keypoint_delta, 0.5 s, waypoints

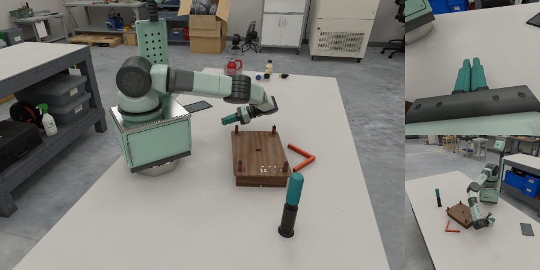R 95 646 1183, -92 38 4, 4 0 100, 6. Camera 697, -1 52 85, 100 2 0

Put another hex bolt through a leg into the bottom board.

R537411401556558608576558589
